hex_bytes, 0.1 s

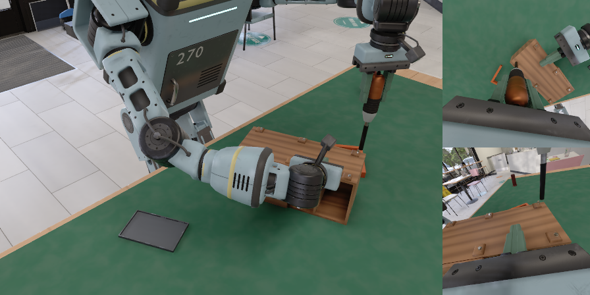R 246 601 786, 41 35 84, 90 -1 -44, 0. L 345 441 824, 0 100 0, -99 0 -15, 34. Base. Camera 752, 0 58 82, 100 1 0

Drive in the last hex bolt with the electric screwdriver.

800800800800800800FF7800800800800800800CA0800800800
